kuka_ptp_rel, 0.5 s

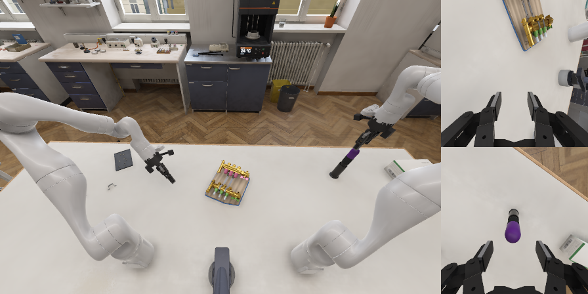R joints -58 36 -40 72 23 79 49, 479 -639 263, 0 0 -100, 50 -86 0, 71. L joints -47 52 -51 109 6 57 46, 370 264 105, -33 -55 -76, -65 -45 61, 45. Camera -81 2 826, 68 2 -73, 3 -100 0

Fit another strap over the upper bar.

L: PTP_REL {A1 -2.32, A2 -3.06, A3 13.47, A4 -8.35, A5 -1.60, A6 11.03, A7 -13.91}
